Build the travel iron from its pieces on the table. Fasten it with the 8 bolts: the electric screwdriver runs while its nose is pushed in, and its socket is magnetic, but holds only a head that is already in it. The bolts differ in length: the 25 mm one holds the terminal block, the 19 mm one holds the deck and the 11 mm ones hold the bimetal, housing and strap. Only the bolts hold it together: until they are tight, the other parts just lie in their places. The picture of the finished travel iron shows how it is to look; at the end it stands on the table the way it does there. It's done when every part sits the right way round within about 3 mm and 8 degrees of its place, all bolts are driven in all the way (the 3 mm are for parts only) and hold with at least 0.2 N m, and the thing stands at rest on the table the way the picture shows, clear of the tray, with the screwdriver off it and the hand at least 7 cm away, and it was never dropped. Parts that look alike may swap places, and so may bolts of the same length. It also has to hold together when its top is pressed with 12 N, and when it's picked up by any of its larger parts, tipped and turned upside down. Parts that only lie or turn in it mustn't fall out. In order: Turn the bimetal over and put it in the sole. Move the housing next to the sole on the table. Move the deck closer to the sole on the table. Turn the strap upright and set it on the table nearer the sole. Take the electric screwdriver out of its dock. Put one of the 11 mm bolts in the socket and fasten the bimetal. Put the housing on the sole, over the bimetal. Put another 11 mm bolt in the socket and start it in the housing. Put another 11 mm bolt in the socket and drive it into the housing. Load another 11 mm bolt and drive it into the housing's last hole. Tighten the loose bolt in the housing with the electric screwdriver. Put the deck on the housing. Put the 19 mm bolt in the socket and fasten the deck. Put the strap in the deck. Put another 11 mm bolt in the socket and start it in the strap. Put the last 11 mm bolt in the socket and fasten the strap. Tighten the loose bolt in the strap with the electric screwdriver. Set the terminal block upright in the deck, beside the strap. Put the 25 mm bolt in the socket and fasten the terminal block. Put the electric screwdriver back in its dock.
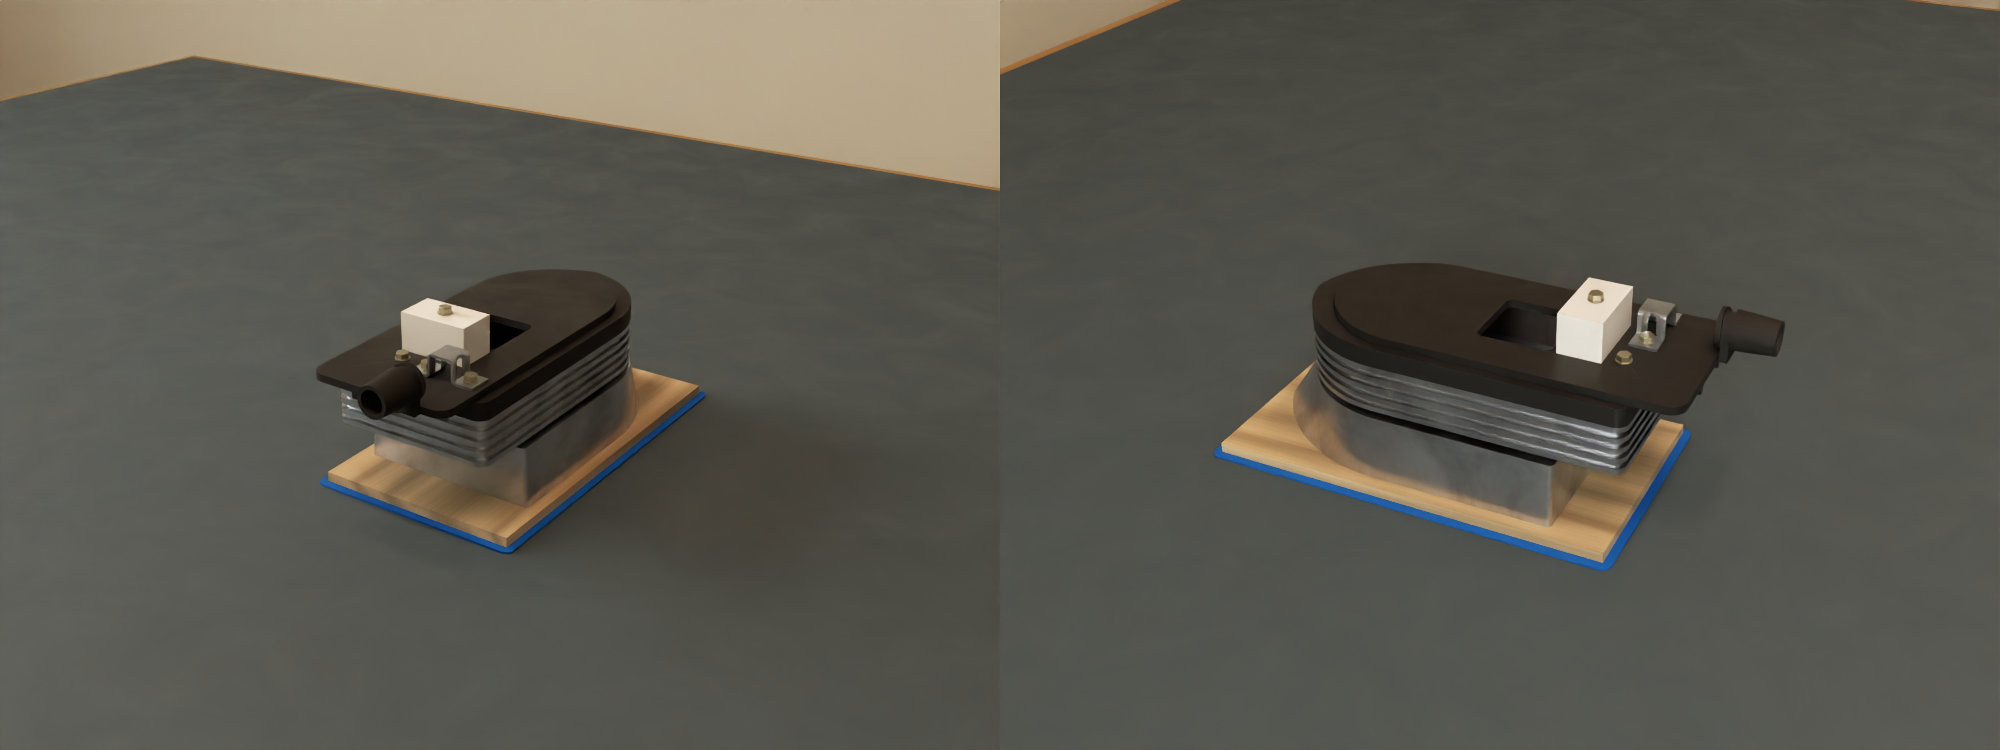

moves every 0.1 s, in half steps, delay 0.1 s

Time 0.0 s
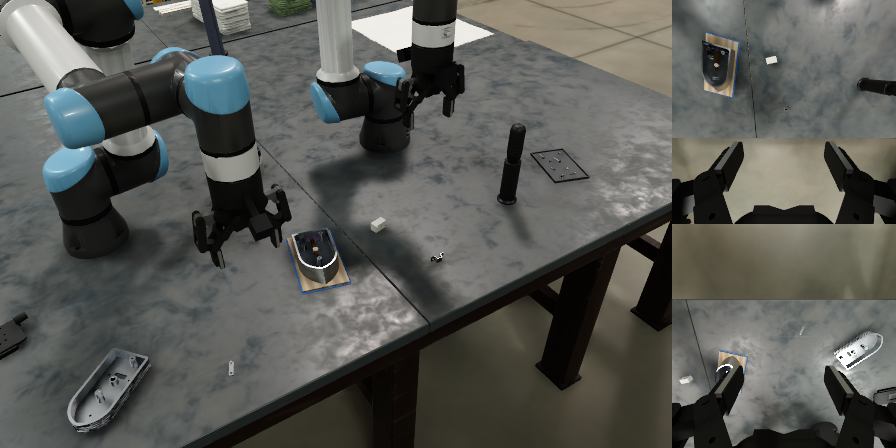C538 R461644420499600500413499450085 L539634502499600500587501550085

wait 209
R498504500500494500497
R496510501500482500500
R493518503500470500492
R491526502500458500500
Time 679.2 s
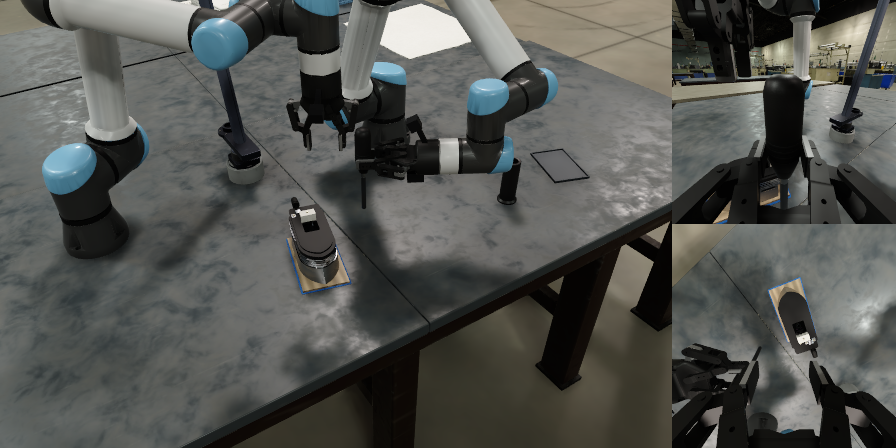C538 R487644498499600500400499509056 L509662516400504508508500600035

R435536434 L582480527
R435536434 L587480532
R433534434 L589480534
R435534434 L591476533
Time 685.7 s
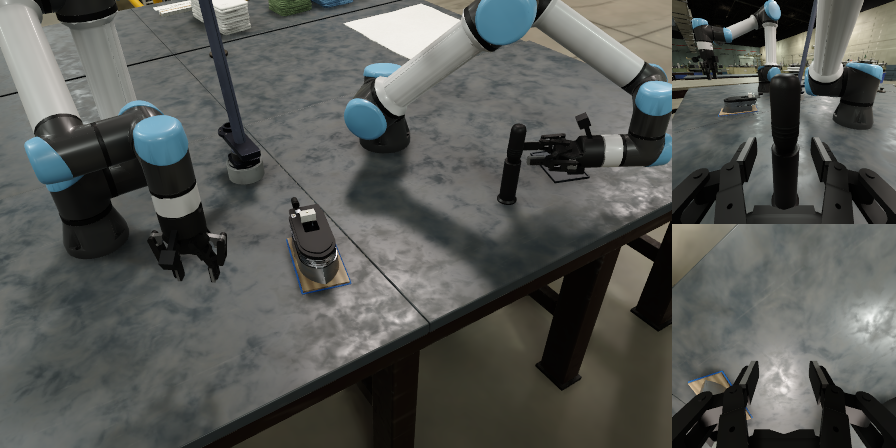C538 R429676443499600500400499509056 L609681545400504508508501600060

L531498499
L515500499
hold
hold
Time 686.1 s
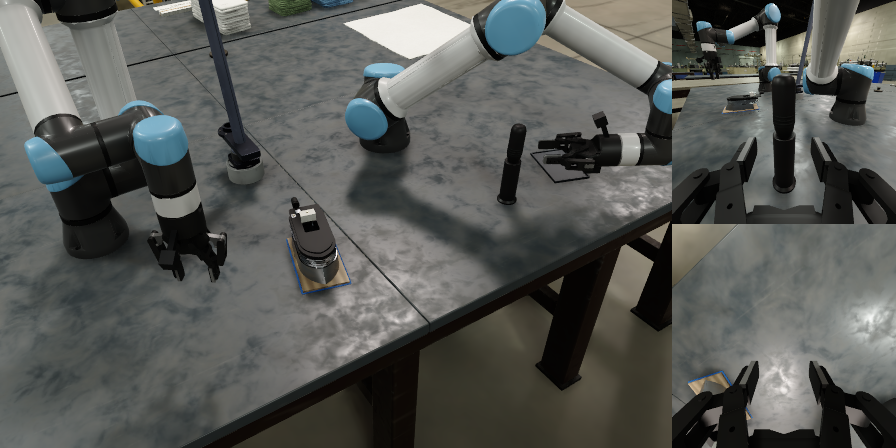C538 R429676443499600500400499509056 L615681545400503508508501600060

hold
hold
hold
hold
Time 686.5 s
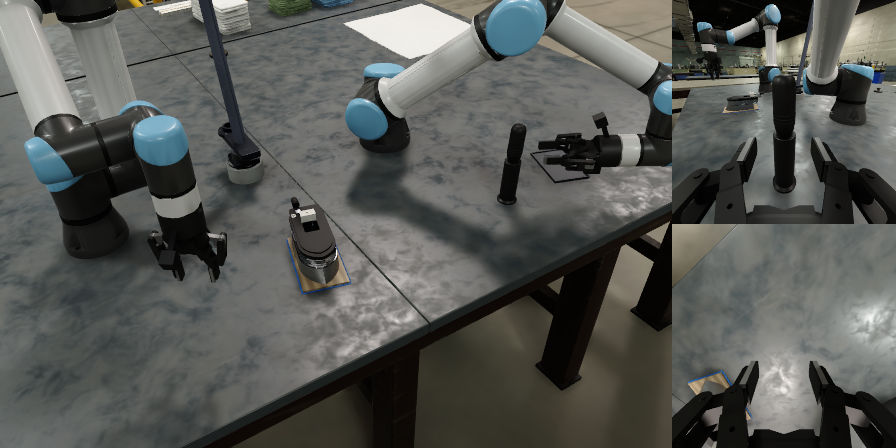C538 R429676443499600500400499509056 L615681545400503508508501600060

hold
hold
hold
hold
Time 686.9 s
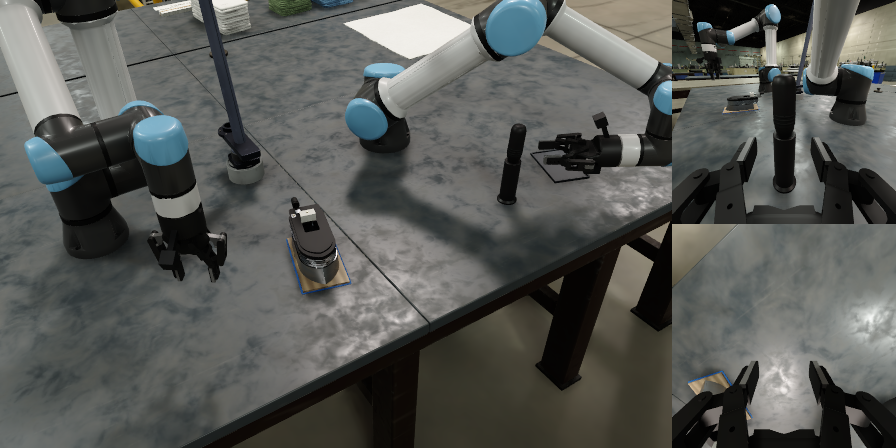C538 R429676443499600500400499509056 L615681545400503508508501600060

done
